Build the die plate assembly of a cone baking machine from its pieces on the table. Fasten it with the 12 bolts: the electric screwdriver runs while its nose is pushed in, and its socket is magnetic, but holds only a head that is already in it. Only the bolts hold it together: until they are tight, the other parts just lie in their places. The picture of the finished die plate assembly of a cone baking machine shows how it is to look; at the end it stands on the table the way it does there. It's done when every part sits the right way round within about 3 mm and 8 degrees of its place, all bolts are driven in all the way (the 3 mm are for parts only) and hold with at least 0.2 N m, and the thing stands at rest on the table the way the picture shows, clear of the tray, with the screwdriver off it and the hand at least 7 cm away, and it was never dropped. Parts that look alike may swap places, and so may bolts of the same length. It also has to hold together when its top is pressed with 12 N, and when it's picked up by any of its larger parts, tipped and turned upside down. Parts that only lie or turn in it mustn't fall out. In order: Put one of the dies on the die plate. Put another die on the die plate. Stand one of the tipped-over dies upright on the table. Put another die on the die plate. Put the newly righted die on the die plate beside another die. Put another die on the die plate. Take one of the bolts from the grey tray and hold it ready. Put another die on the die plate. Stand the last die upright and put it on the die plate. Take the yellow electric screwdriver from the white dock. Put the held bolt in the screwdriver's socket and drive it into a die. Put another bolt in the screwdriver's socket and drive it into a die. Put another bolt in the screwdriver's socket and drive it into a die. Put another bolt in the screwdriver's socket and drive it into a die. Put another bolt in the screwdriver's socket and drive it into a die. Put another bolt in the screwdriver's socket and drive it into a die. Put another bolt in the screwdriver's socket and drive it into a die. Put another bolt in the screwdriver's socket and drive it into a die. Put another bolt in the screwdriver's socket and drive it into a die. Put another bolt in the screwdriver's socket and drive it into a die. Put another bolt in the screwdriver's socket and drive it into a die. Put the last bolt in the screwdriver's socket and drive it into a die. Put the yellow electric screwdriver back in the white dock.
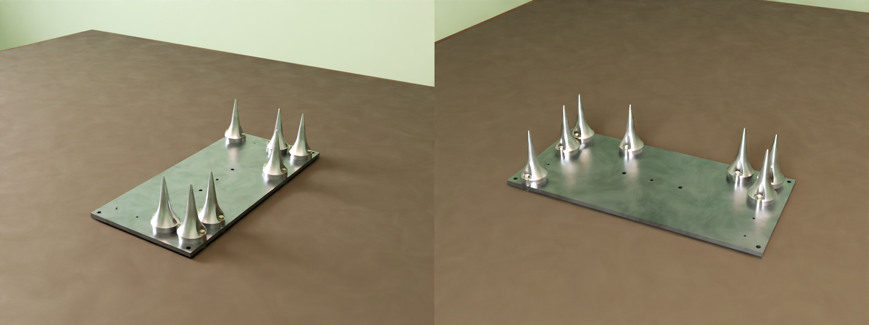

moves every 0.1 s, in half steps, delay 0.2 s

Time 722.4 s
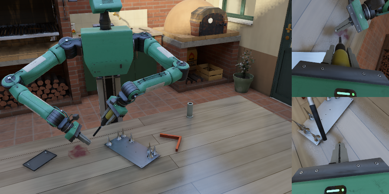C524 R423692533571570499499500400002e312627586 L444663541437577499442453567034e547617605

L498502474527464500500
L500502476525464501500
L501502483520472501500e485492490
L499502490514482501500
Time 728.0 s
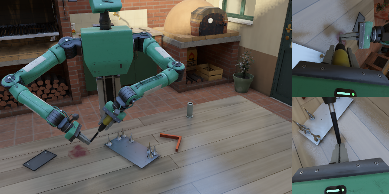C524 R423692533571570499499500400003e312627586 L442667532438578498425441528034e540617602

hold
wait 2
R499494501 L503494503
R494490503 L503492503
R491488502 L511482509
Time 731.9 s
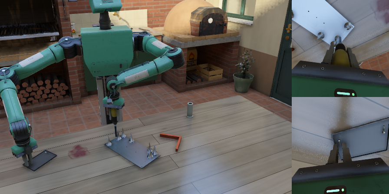C524 R344713518500600500561500580012e303618592 L453678570499600497404500527034e539596597

hold
hold
hold
hold
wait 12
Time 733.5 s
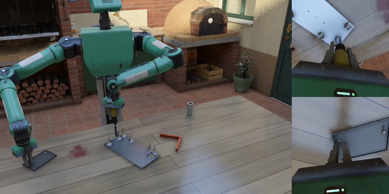C524 R344713518500600500561500579012e303618592 L452678570499600497404500527034e539596597

hold
hold
hold
hold
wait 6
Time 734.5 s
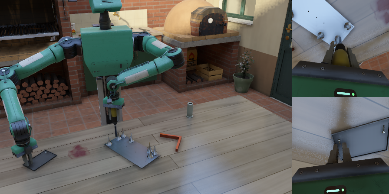C524 R344713518500600500561500579012e303618592 L452678570499600497404500527034e539596597

hold
R500496503500500500488 L503498503
R493496504 L506500503
R488496505 L506500503
R488496505
R493496504 L503498503
R497498503
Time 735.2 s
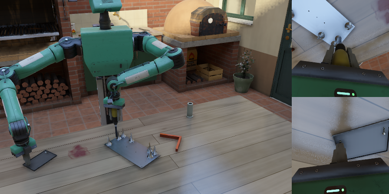C524 R342713518500600500561499579000e302618592 L453679570499600497404500527034e539596598

R499502501 L503500503
R500504503 L501500501
R503502506 L501502501
R505500509 L501502501
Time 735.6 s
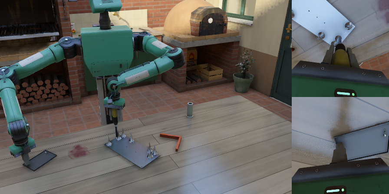C524 R341713518500600500561499579000e302618593 L453679570499600497404500527034e539597598

R507500510 L501500501499500499500
R505500512
R505500512
R507500513
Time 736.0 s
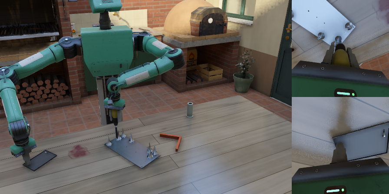C524 R342714519500600500561500579000e301618593 L453680570499600497404500527034e539597598

R508500514
R508500514
R507498510
R504496507
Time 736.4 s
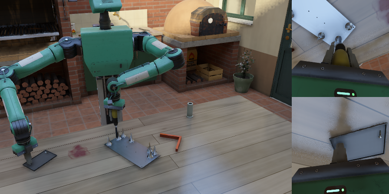C524 R343714521500600500561500579000e300618594 L453680570499600497404500527034e539597598

R503494503500500500514
R503492494500500500512
R506492489500500500518
R506496486
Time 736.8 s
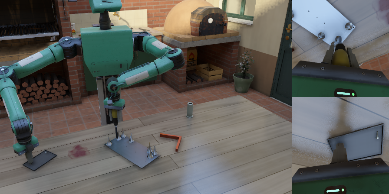C524 R344713522500600500561500579007e300618594 L453680570499600497404500527034e539597598

R505498490
R502498496
hold
hold
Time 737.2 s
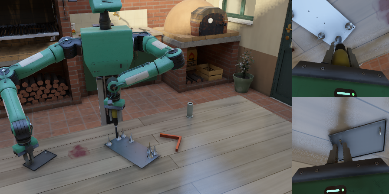C524 R345713519500600501561499579014e302618593 L453680570499600497404500527034e539597598

hold
hold
hold
hold
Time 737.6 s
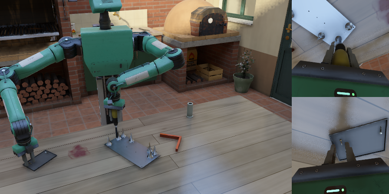C524 R345713519500600500561499579025e302618592 L453680570499600497404500527034e539597598

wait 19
R503496503500500500486
R503498506500496500500 L503500503
R505500509499490501500 L501506504
R502500509 L501508501
R501498504500498500500 L501506501
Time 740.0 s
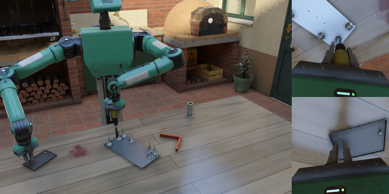C524 R345713519500600501560499580011e302618592 L453680570499600497404500527034e539597598

R500500503 L503506503
R501504501 L503510503
R501504501 L501512501
R501504501 L501512501
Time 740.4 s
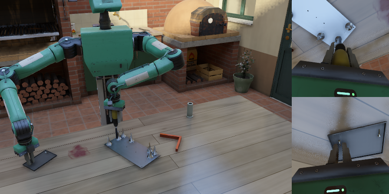C524 R345713520500600500557500582011e302618593 L453682570499600497404500527034e539598598

R501504501 L503510503
R503502500
hold
hold
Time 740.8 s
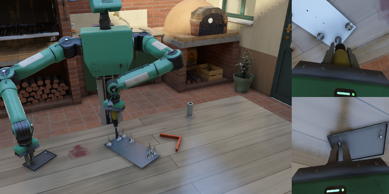C524 R345715520500600500557500582011e302619592 L453682570499600497404500527034e538599597

hold
R501498501
hold
hold
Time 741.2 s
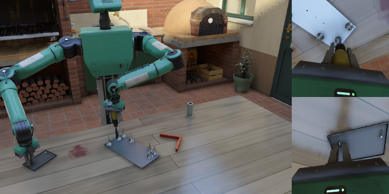C524 R345715520500600500557500582011e302619592 L453683570499600497404500527034e539599598

hold
hold
hold
hold
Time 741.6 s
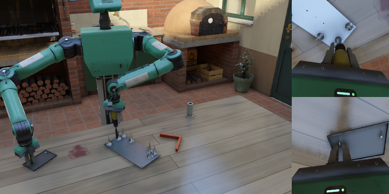C524 R345715520500600500557500582011e302619592 L453683570499600497404500527034e539599598

hold
hold
R501498501500500500488
hold
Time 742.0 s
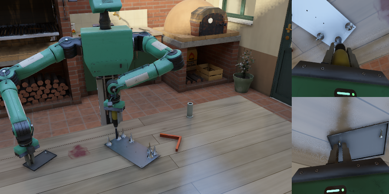C524 R345715520500600500557500582011e302619592 L453683570499600497404500527034e539599598

L501508501
hold
hold
L504506502
